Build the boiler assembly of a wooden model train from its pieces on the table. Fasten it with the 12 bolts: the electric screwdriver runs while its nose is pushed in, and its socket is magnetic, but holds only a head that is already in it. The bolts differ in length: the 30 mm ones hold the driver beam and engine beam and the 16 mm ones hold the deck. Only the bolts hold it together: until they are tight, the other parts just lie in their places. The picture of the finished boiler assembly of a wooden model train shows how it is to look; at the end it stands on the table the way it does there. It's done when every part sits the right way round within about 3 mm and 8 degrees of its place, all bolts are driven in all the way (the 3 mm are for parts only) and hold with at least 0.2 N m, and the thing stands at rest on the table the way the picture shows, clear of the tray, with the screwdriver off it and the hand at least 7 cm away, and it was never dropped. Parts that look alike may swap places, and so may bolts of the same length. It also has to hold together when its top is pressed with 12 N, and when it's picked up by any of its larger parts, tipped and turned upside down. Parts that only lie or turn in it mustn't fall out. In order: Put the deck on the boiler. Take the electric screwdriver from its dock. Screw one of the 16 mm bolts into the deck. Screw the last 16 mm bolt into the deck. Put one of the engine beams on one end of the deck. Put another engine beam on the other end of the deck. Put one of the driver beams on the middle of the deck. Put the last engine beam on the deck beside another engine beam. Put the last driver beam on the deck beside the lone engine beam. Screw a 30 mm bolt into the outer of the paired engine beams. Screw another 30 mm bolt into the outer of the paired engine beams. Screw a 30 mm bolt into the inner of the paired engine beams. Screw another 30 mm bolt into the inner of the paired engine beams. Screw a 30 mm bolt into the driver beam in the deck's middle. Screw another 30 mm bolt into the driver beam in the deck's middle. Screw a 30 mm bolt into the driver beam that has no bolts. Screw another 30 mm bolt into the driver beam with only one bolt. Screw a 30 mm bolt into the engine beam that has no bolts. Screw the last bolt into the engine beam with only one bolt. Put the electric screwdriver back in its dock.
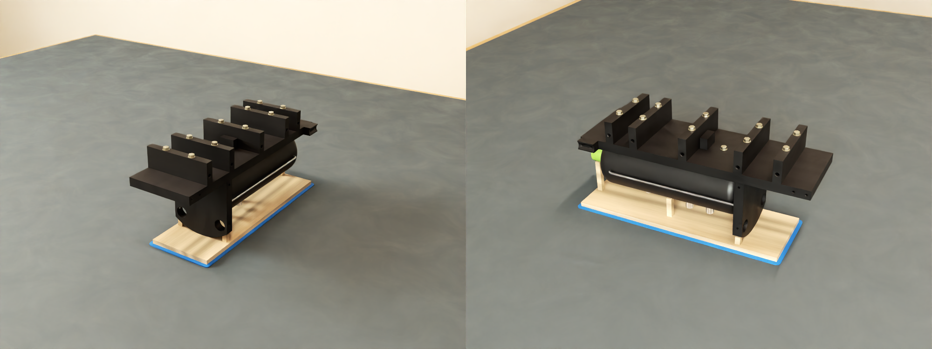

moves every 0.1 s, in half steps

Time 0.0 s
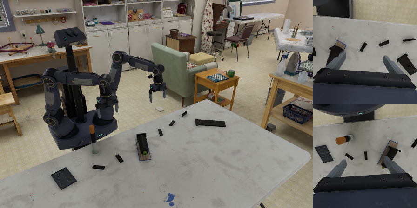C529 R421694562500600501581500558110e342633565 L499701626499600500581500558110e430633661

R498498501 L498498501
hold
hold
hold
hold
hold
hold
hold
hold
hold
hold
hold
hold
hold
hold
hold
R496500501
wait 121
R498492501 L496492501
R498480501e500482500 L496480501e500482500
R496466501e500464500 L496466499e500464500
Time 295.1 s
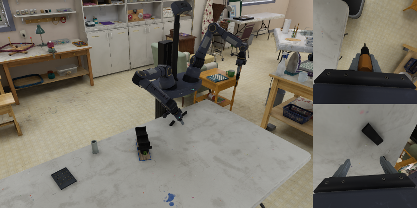C529 R545756641534585540460475588086e466669655 L684694744500600501563499578028e624604782

R477490508510520557500
R476494509506520559500
R477496508501520556500
R477498507499522556500
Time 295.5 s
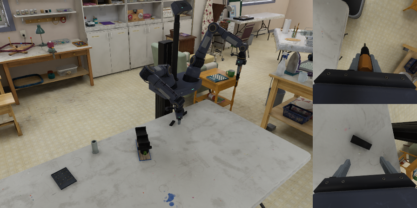C529 R540754643501591541489459591086e481658650 L684695744500600501563499578028e624603782

R477500507497522555500
R475500507491520557500e572488482
R475500507487520558500
R477504508485520556500
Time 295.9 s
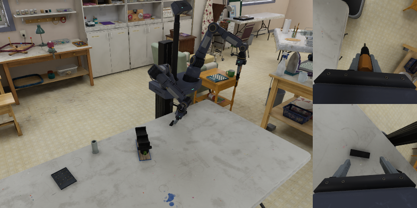C529 R535755644469587538521467592086e497654646 L684694744500600501563499578028e624603782

R479510508482518555500
R481514505481516551500
R486520502483512542500e561532487
R490524501486508531500
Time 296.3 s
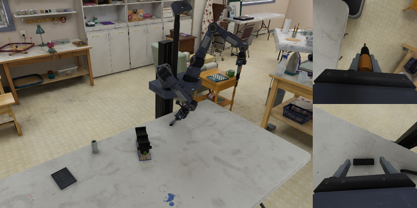C529 R531758645442575533541492591086e513658643 L684695744500600501563499578028e624603782

R493524504491506519500
R495522504494504510500
R499520502
R500516500
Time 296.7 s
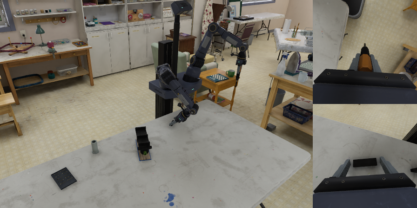C529 R530763645436570531544500590086e518663642 L684695744500600501563499578028e624603782

R499510498
R498504501
R499502502
hold
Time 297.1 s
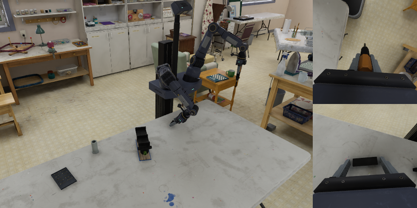C529 R530765645436571531544500590086e518664642 L684695744500600501563499578028e624603782

R499500502
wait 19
R498498501500500500473
hold
hold
hold
R501500502
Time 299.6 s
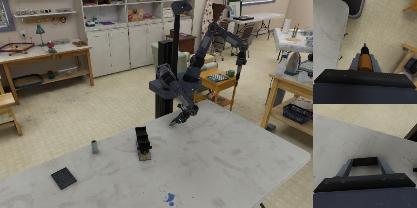C529 R530765645436571531544500590074e518664642 L684695744500600501563499578028e624603782

hold
hold
hold
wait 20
R499496502
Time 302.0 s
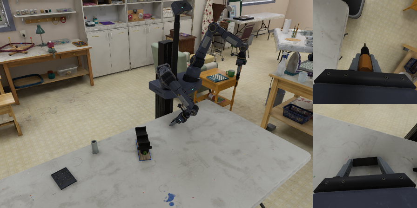C529 R530765645436571531544500590073e518665642 L684695744500600501563499578028e624603782

R499490502
R497476497496500499500
R493462491489502499500
R486448479480504495500
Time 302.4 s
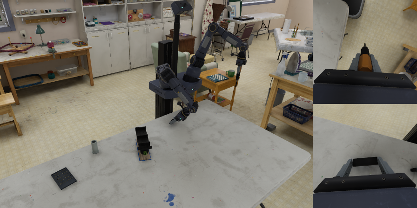C529 R529759644437573528545504589073e517660643 L685695744500600501563499578028e624603782

R478444467473506491500e458434522
R467444451466508489500
R458452439463510488500
R453456428461512486500
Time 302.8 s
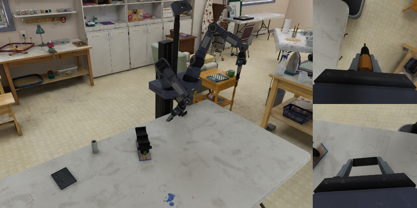C529 R522748632446583511552523583073e506644649 L684695744500600501563499578028e624603782

R449460423460512484500
R446462420462512482500e444456537
R444464420463512481500
R444466420463514481500
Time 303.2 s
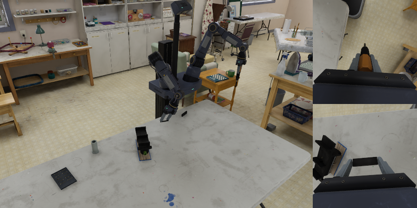C529 R510740614458590491563537568073e495634657 L684694744500600501563499578028e624603782

R447466417465514479500
R448468419467512478500
R449472423469512478500e459492524
R449476423468512476500
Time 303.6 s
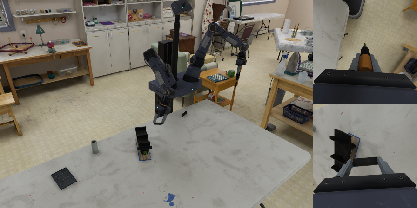C529 R499733595472592472576539551073e486630664 L684695744500600501563499578028e624603782

R448480421470512473500
R448482419469512471500
R448482419470514469500
R453484422472512466500
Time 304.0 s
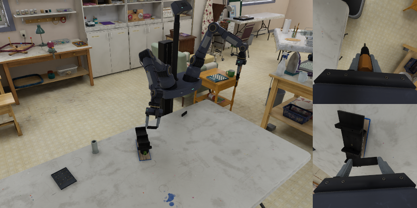C529 R489730579486589456587532537073e478632666 L684694744500600501563499578028e624603782

R453488422472512466500
R454498426471512465500e437562499
R458510431472512460500
R464522446477510463500
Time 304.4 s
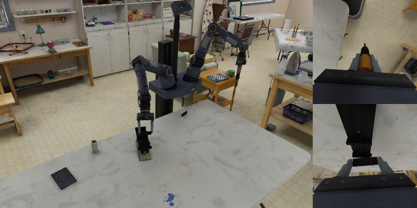C529 R478730561506578437597510522073e465645666 L684694744500600501563499578028e624604782

R475532462482508472500
R488538480489504482500
R496538493493502490500
R500530500
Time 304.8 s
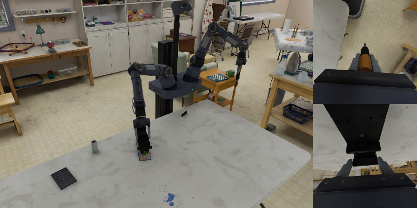C529 R476738557513572432598500519073e457658665 L684694744500600501563499578028e624603782

R501520502
R501510504
R503504503
hold
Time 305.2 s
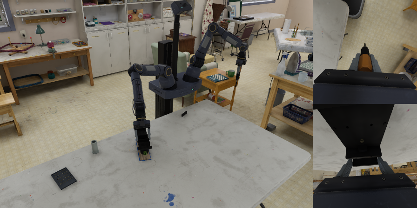C529 R476741557513572431598500519073e457660665 L684694744500600501563499577028e624603782

R501498502
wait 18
R499500502
R499502502
hold
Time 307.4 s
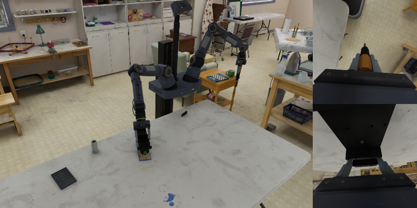C529 R476742557513572432598500519073e457661665 L684694744500600501563499578028e624603782

R501500502
R502500501
R502500501
hold
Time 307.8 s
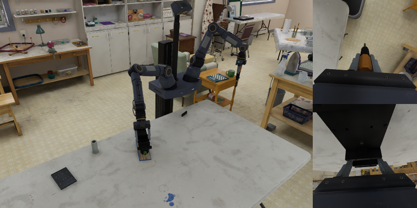C529 R476742557513572431598500519073e457661664 L684694744500600501563499578028e624603782

R501500504499500498500
R499500504
R497500503
R498500501
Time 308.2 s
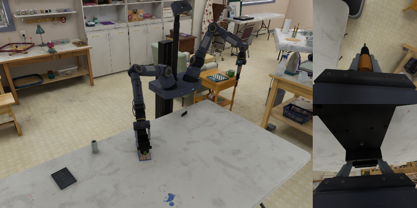C529 R476742557514571431598499519073e457661665 L684694744500600501563499578028e624603782

R498500499
R500502500
hold
hold
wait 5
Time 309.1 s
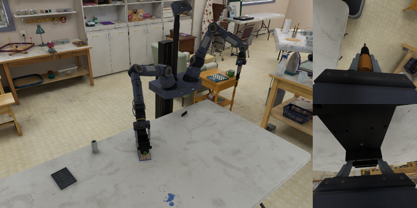C529 R476742557513571431598499518073e457661664 L684695744500600501563499578028e624603782

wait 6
R500502500500500500514
R500502500500500500513
R500500500
hold
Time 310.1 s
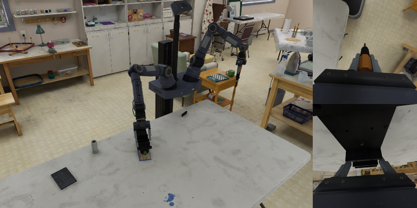C529 R476743557513571431598500518086e457661664 L684695744500600501563499578028e624604782

R501498502
hold
hold
R498492507
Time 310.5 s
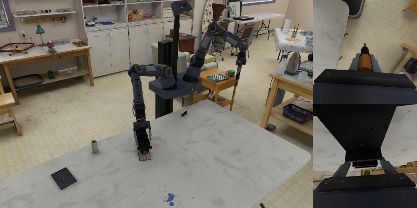C529 R476743557513571431598499518086e457661664 L684694744500600501563499578028e624603782

R497486511
R497480518
R498478523
R496478522
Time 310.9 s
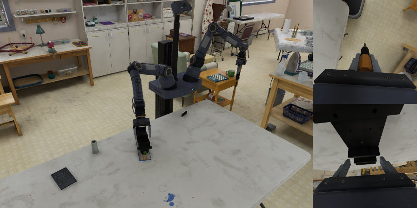C529 R475739561513571431598500518086e456657667 L684694744500600501563499578028e624603782

R497484518
R499490511
hold
hold
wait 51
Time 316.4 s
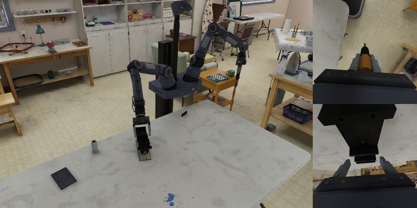C529 R475737562513571431598499518086e456654669 L684694744500600501563499578028e624603782

R501496504502498501500
R505490509503494503500
R512484520506486507500
R525480537512474511500
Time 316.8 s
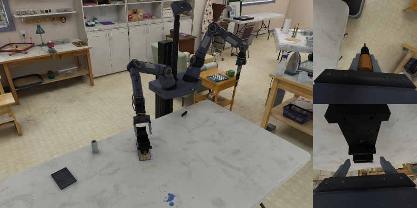C529 R477735565516575436596502527086e455654670 L684694744500600501563499578028e624603782

R541480555515464517500
R553484570516458518500
R560488581515456517500e493474525
R563494584516458514500
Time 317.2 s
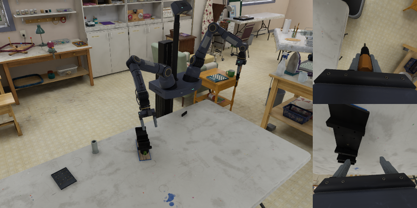C529 R488732581523584451583509555086e453648675 L684694744500600501563499578028e624603782

R566498587516458512500
R568504587513458511500
R568508585510460507500e499490511
R563508584512462505500
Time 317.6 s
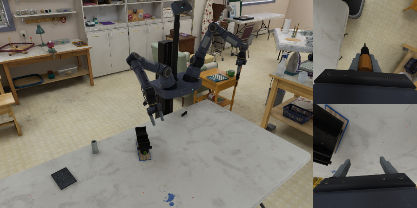C529 R503733599530590467561509579086e453643679 L684695744500600501563499578028e624603782

R562508586512460505500
R564508586511460503500
R564512586511460501500e498506499
R563514584509460502500
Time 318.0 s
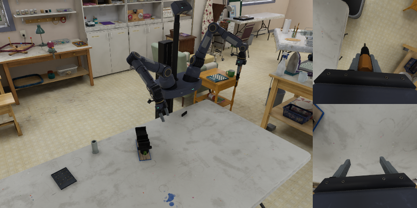C529 R517736618535592484534503594086e454642680 L684695744500600501563499578028e624603782

R562516586508460500500
R564514586508460498500e500516485
R563512584509462495500
R561514584509462495500
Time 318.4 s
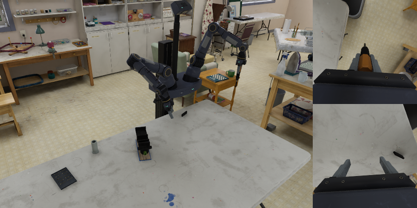C529 R531739636538592501505497600086e454645677 L684694744500600501563499578028e624603782

R561516584507462494500
R561518583506462492500e507536467
R561518583508460491500
R561520584507460490500
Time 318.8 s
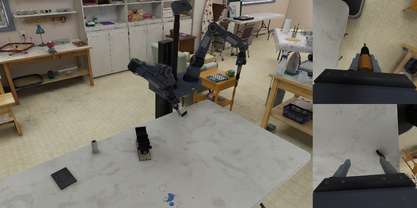C529 R544744654541590518475492596086e456651670 L684694744500600501563499578028e624603782

R559522583507462488500
R556524580506462486500e521564457
R555528578506460484500
R552532575507458481500
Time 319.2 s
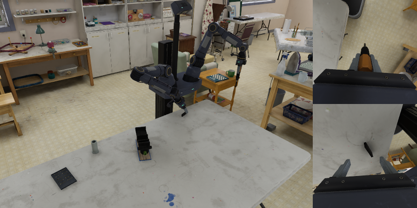C529 R557750672543583535446493584086e461664660 L684694744500600501563499578028e624603782

R551534569507460479500
R544536558507464479500
R532532545505468482500e525580478
R519524530503476489500
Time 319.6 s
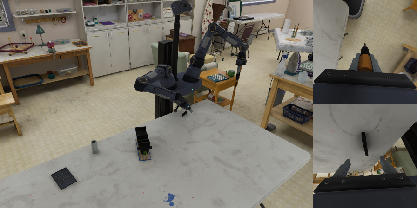C529 R565758684542575550425498566086e468682653 L684695744500600501563499577028e624604782

R511512516502488493500
R505504509501496496500
hold
R498500501
hold
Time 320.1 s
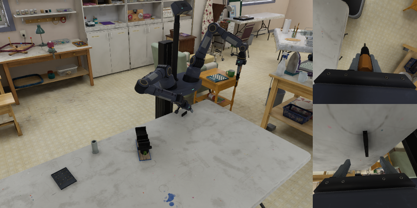C529 R566759685543574552423500564086e469687652 L684695744500600501563499578028e624604782

hold
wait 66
R498496501501500502500
R498490501502502508500
R498482501505508517500
